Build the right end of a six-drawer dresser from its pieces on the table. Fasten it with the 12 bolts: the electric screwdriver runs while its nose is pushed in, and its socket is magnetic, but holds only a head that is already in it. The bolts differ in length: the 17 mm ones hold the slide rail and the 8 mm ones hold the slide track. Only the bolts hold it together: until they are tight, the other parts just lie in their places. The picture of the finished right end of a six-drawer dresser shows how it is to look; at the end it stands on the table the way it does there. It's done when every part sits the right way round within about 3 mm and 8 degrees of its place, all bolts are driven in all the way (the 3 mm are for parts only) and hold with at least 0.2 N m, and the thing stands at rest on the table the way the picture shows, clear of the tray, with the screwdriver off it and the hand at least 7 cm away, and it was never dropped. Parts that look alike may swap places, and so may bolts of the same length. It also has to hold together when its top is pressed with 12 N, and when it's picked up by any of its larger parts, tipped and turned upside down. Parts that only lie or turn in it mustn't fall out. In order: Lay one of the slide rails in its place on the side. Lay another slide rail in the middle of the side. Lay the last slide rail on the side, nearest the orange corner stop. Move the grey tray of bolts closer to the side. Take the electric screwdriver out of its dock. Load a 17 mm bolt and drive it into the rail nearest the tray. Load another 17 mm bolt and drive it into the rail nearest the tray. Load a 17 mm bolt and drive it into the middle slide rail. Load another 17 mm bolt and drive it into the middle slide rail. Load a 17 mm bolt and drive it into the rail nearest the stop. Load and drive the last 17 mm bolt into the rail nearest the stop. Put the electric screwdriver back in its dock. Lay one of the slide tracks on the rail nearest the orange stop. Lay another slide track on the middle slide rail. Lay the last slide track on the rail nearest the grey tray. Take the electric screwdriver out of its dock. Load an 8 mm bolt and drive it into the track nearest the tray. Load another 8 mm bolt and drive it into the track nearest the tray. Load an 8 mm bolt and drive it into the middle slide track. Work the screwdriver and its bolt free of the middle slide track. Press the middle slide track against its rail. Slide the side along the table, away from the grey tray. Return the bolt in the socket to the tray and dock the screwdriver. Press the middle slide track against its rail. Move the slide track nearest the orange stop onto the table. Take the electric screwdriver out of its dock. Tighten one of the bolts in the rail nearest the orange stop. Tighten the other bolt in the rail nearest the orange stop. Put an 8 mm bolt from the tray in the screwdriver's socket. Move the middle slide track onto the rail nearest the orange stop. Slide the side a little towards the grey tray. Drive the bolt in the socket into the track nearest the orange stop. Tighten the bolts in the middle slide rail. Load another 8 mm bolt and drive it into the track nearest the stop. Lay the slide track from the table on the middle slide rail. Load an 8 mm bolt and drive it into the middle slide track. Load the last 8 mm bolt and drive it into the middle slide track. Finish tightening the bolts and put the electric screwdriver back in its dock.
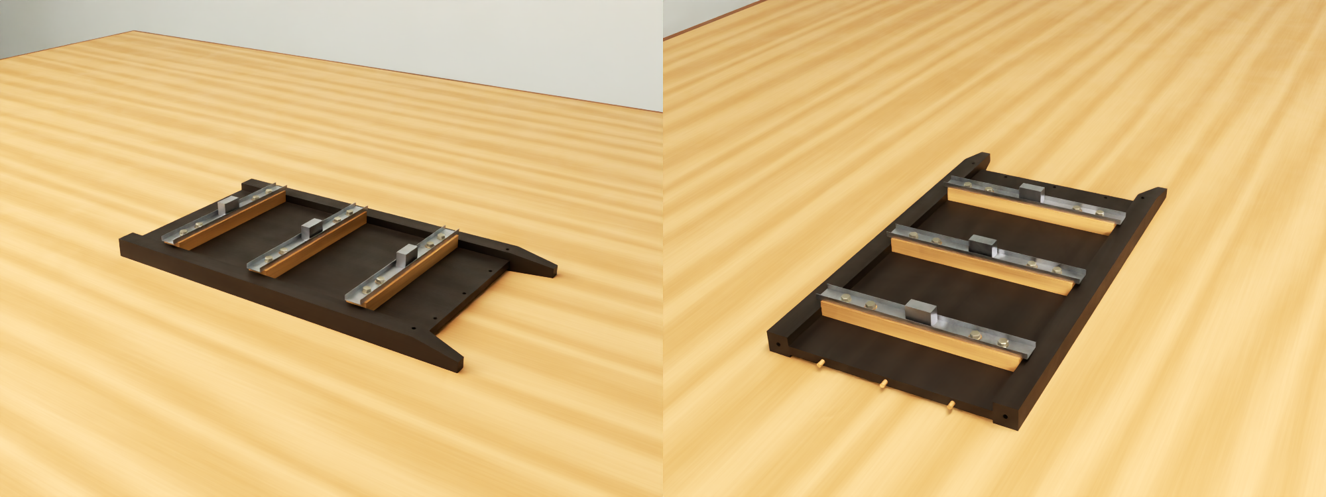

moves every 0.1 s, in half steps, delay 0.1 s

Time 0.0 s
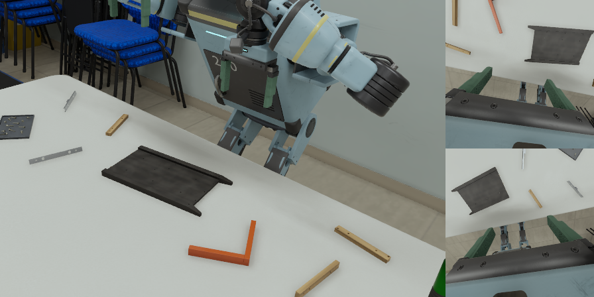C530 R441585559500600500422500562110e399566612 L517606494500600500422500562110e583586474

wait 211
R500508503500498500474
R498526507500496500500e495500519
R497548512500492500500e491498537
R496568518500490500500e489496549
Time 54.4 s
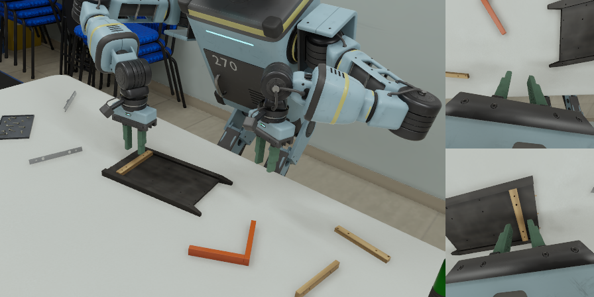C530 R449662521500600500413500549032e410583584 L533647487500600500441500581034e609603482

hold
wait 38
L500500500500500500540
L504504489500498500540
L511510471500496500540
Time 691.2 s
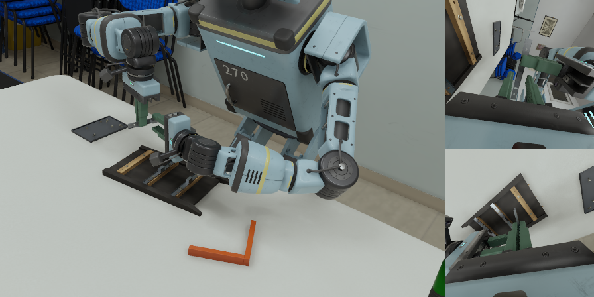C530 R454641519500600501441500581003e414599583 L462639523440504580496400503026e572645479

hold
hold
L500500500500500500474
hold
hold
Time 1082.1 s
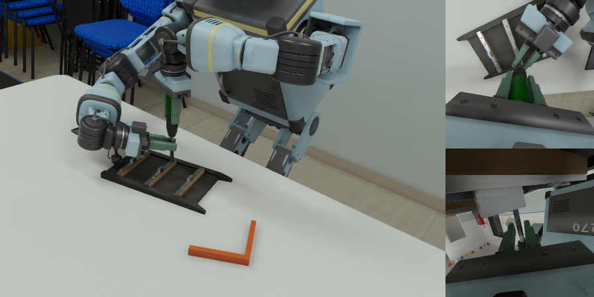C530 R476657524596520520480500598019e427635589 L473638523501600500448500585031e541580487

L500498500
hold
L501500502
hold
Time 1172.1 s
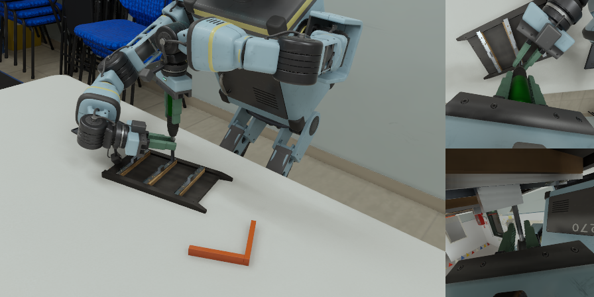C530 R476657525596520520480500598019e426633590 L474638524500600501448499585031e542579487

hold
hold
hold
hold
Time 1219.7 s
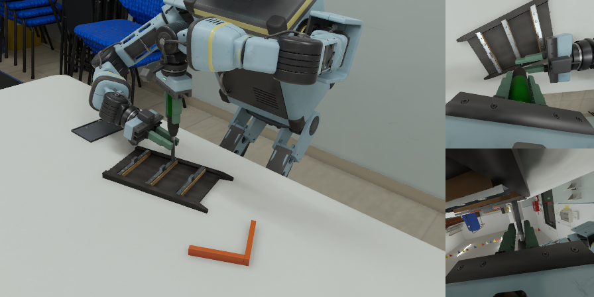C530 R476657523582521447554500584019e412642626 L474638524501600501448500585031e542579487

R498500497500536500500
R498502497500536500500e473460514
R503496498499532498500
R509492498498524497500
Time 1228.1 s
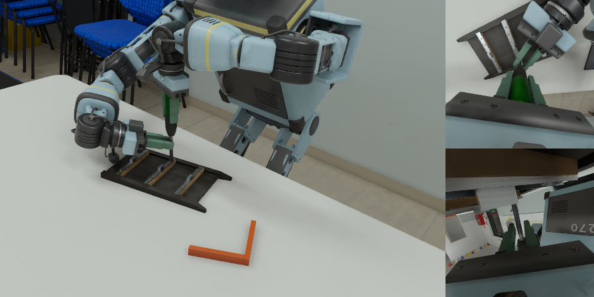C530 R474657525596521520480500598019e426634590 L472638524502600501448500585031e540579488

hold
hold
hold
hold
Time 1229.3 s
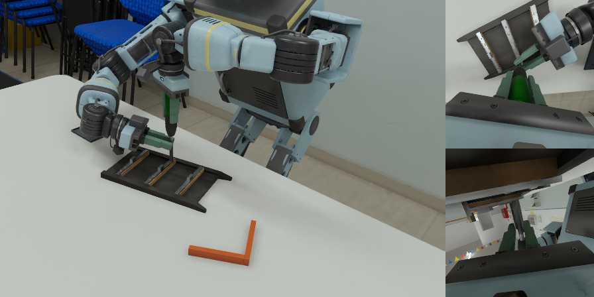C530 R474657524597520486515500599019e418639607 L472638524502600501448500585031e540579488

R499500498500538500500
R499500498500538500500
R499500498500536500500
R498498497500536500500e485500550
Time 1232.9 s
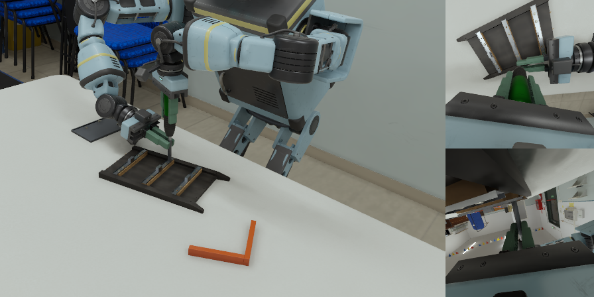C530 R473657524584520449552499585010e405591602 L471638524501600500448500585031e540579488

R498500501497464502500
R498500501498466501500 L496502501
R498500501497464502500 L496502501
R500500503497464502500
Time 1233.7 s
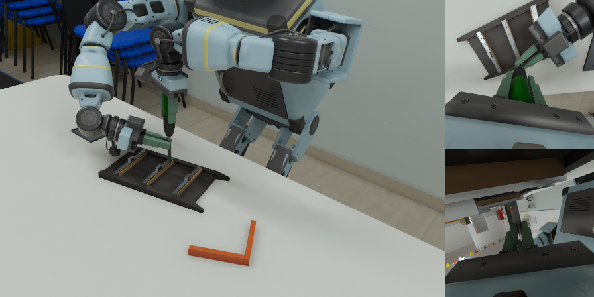C530 R473657524598521500500499600009e420593583 L471638524501600500448500585031e539579489

R501500502497466500500
R501500502497478500500
R501500502497492500515
R501500502499500498509
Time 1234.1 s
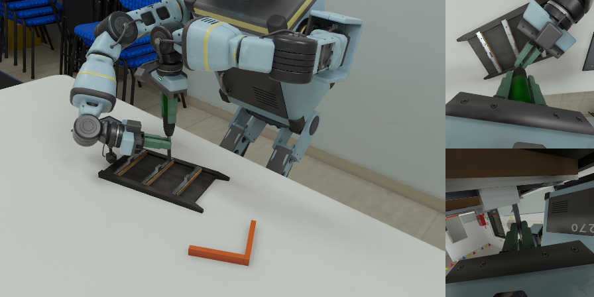C530 R473657525596521519480499598011e428599575 L471638524501600501448500585031e539579489

hold
L497500500
hold
hold
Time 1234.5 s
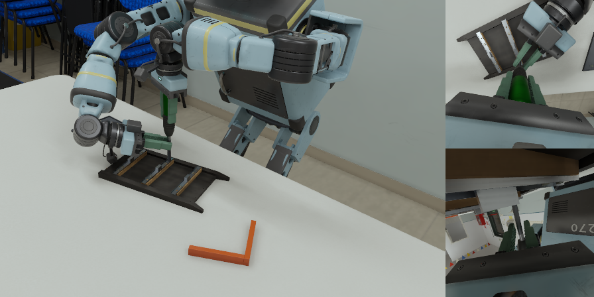C530 R473657525596521519481500598019e428599575 L471638524501600501448500585031e539579489

hold
hold
hold
hold
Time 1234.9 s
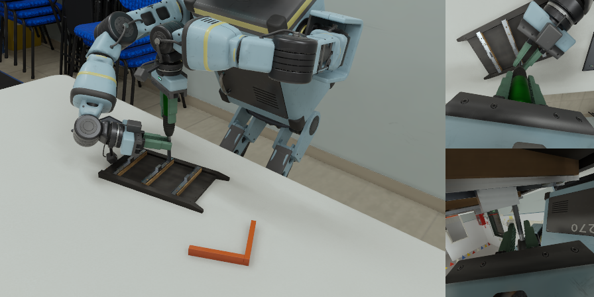C530 R473657525596521519481500598019e428599575 L471638524501600501448500585031e539579489

hold
hold
hold
hold
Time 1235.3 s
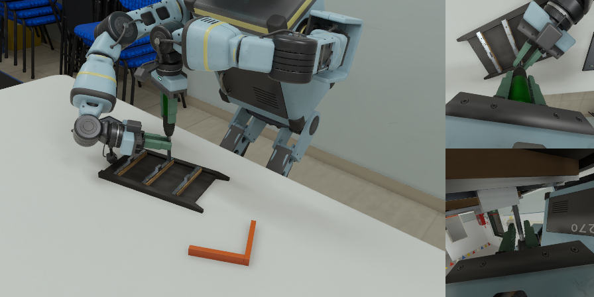C530 R473657525596521519481500598019e428599575 L471638524501600501448500585031e539579489

hold
hold
hold
hold
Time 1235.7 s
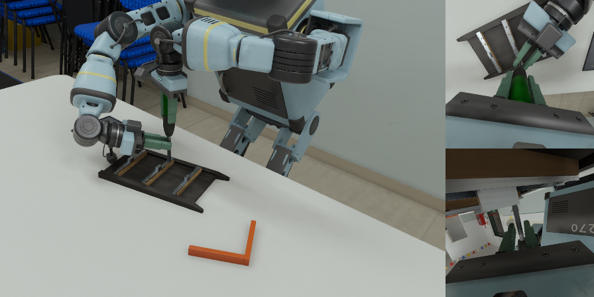C530 R473657525596521519481500598019e428599575 L471638524501600501448500585031e539579489

hold
hold
hold
hold
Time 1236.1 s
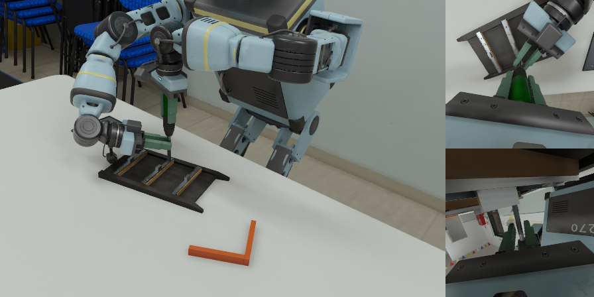C530 R473657525596521519481500598019e428599575 L471638524501600501448500585031e539579489

hold
hold
hold
hold
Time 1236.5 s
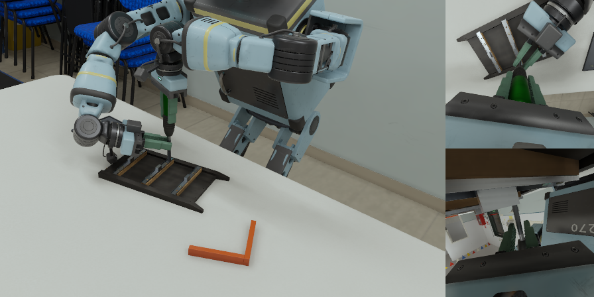C530 R473657525596521519481500598019e428599575 L471638524501600501448500585031e539579489

hold
hold
hold
hold
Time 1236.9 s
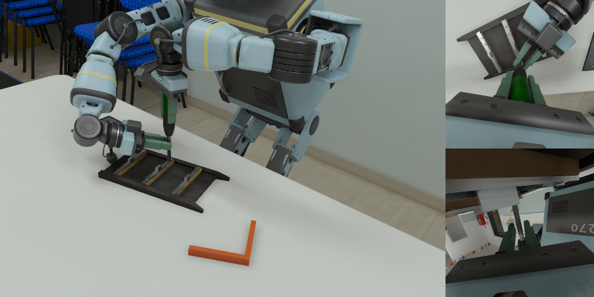C530 R473657525596521519481500598019e428599575 L471638524501600501448500585031e539579489

hold
hold
hold
hold
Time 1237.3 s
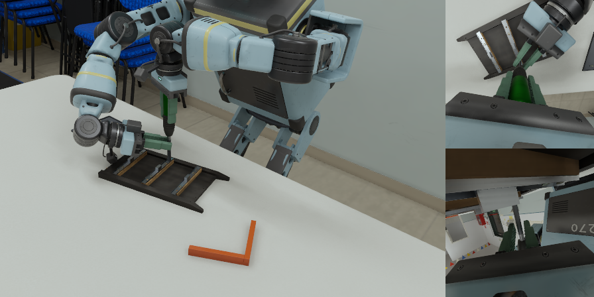C530 R473657525596521519481500598019e428599575 L471638524501600501448500585031e539579489

hold
hold
hold
hold
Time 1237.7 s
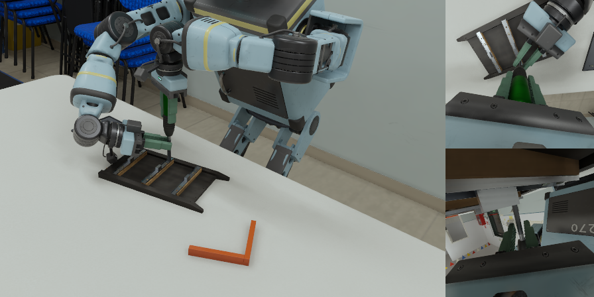C530 R473657525596521519481500598019e428599575 L471638524501600501448500585031e539579489

hold
hold
hold
hold
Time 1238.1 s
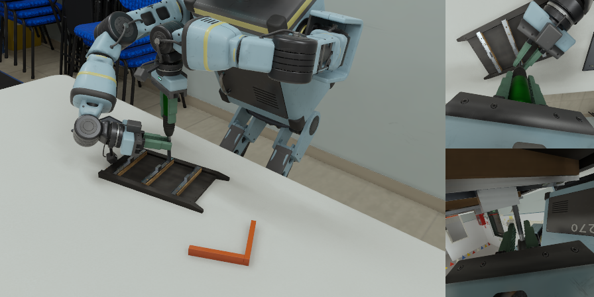C530 R473657525596521519481500598019e428599575 L471638524501600501448500585031e539579489

hold
hold
hold
hold
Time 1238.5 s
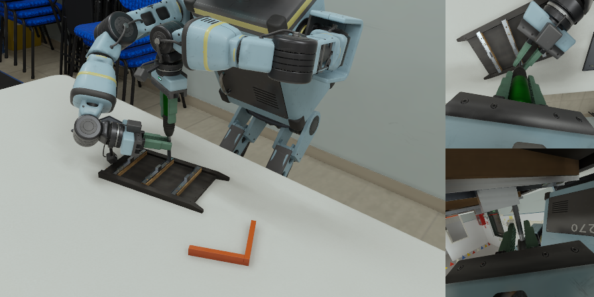C530 R473657525596521519481500598019e428599575 L471638524501600501448500585031e539579489

hold
hold
hold
hold
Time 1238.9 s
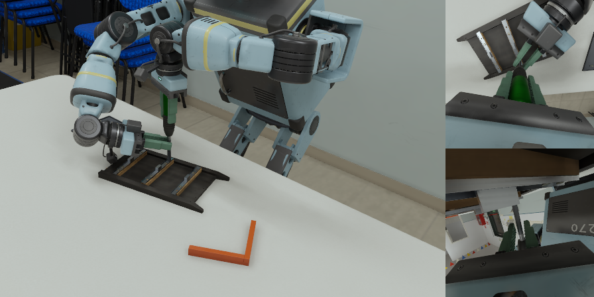C530 R473657525596521519481500598019e428599575 L471638524501600501448500585031e539579489

hold
hold
hold
hold
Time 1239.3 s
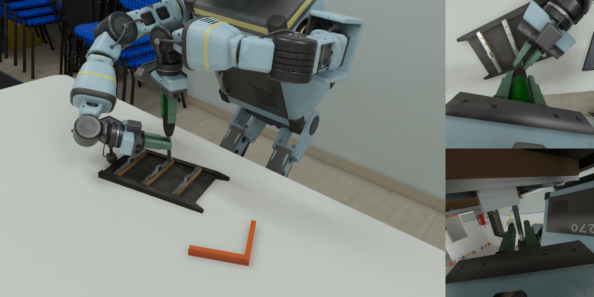C530 R473657525596521519481500598019e428599575 L471638524501600501448500585031e539579489

hold
hold
hold
hold
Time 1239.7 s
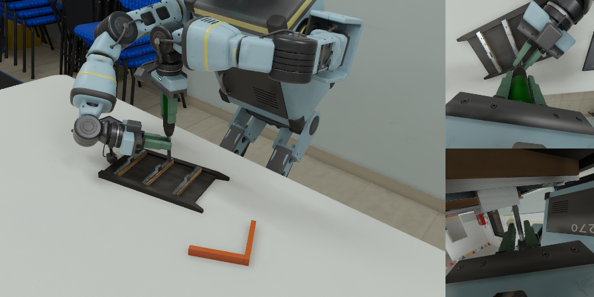C530 R473657525596521519481500598019e428599575 L471638524501600501448500585031e539579489

hold
hold
hold
hold
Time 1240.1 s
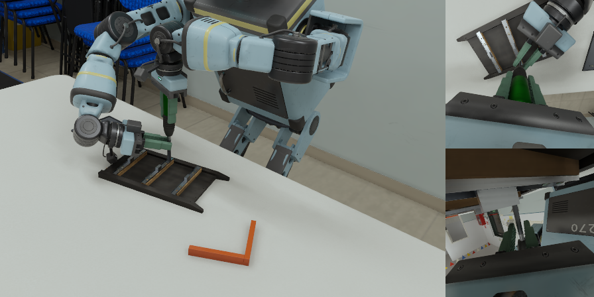C530 R473657525596521519481500598019e428599575 L471638524501600501448500585031e539579489

hold
hold
hold
hold
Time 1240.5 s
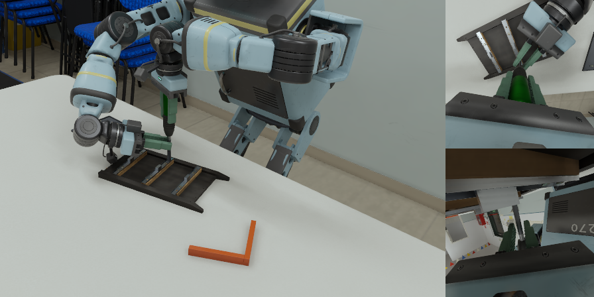C530 R473657525596521519481500598019e428599575 L471638524501600501448500585031e539579489

hold
hold
hold
hold
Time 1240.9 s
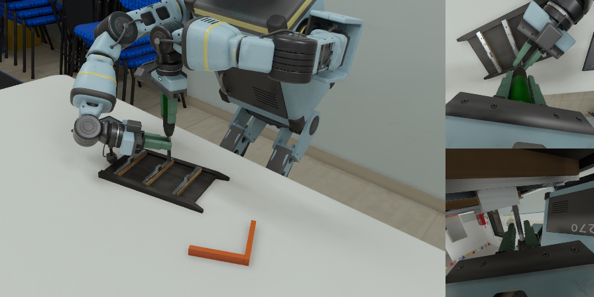C530 R473657525596521519481500598019e428599575 L471638524501600501448500585031e539579489

hold
hold
hold
hold
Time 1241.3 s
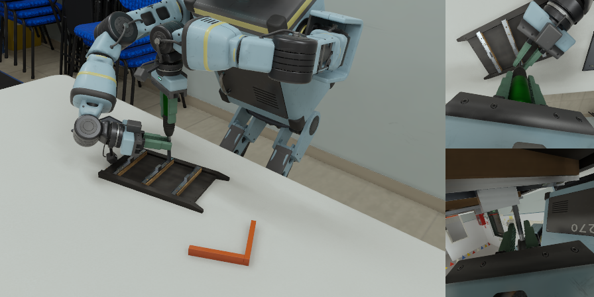C530 R473657525596521519481500598019e428599575 L471638524501600501448500585031e539579489

hold
hold
hold
hold
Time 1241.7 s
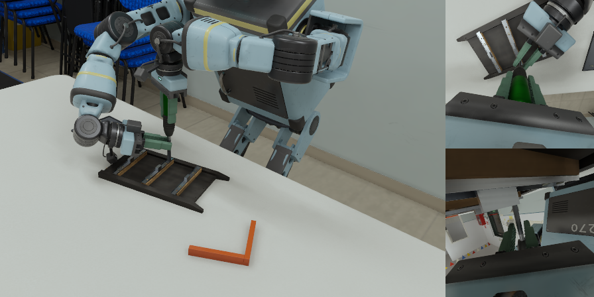C530 R473657525596521519481500598019e428599575 L471638524501600501448500585031e539579489

hold
hold
hold
hold
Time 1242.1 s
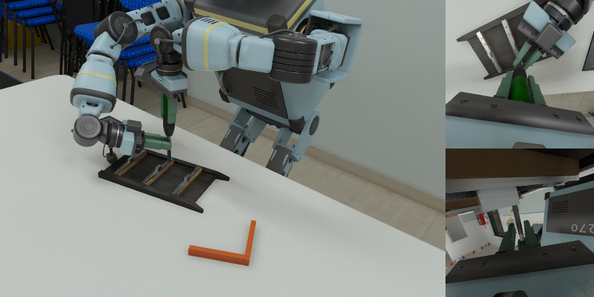C530 R473657525596521519481500598019e428599575 L471638524501600501448500585031e539579489

hold
hold
hold
R500500500500500500505
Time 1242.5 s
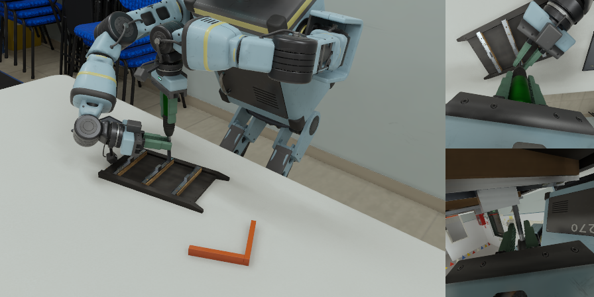C530 R473657525596521519481500598019e428599575 L471638524501600501448500585031e539579489

R496502498 L500500500498488504500
R492502496 L502500499498476504500
R488502497 L502500499498470504500
R486500498 L500500500500470503500
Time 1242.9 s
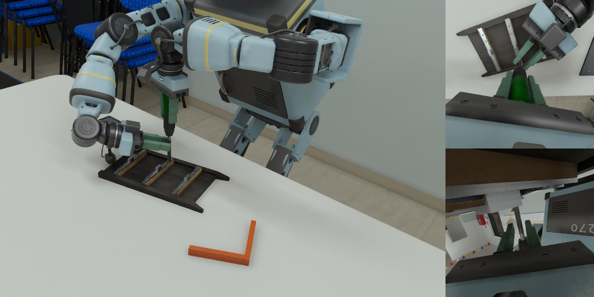C530 R472657524596521519481500598024e428600575 L471638524500600501439500579031e540579488

R483500498 L497500500500470503500
R482498499 L497500500500470503500
R480498498 L500500500500470503500e501492502
R482500496 L500500500500470503500
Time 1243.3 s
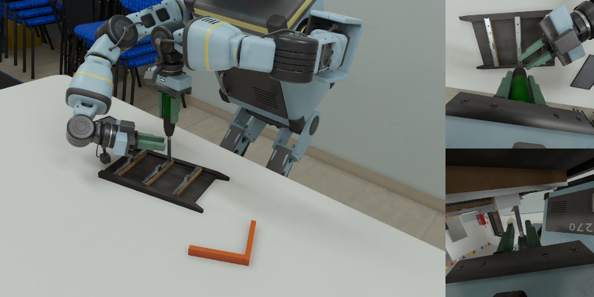C530 R468657524596521519481500598024e428601575 L471638524501600501422500563031e540579488

R488500497 L500500500500470503500
R492498496 L500500500498470504500
L500498500500470503500
L499500498500470503500
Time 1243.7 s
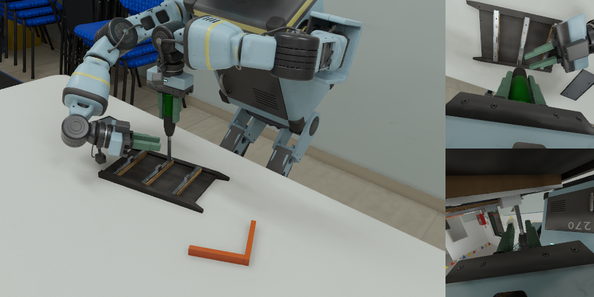C530 R466657523596521519481500598024e428603575 L472638524500600500410500544031e540578488

L497500500500470503500
L498500501500472503500e500492503
L498500501498482504500
hold
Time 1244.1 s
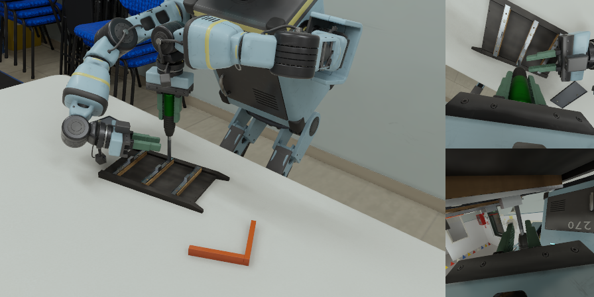C530 R466657523596521519481500598024e428603575 L472638523501600500403501525031e540577489

hold
hold
hold
hold
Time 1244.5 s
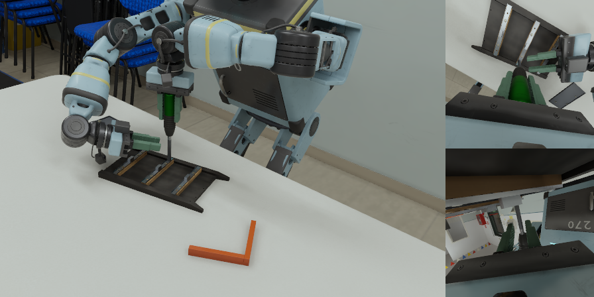C530 R466657523596521519481500598024e428603575 L472638524501600500403500523031e540576489

hold
hold
hold
hold
